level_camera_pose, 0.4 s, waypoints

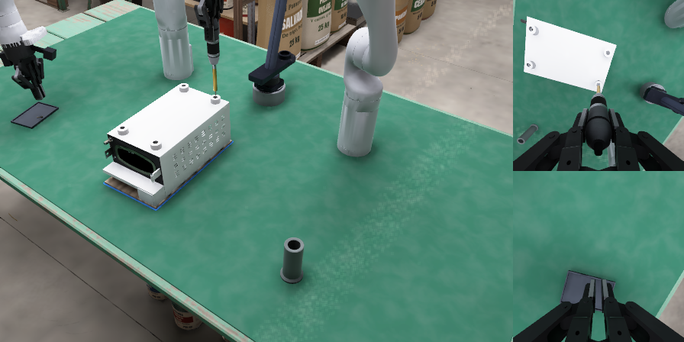R -605 726 1187, 16 98 -11, -13 -9 -99, 8. L -101 493 1083, 0 100 0, 28 0 96, 29. Camera 826, 0 65 76, 100 -1 0
R349681547516598489487491401008 L475623521500600500528500596029

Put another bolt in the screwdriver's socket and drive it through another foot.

R341691548501600499496500400009 L475623521500600500529500596000
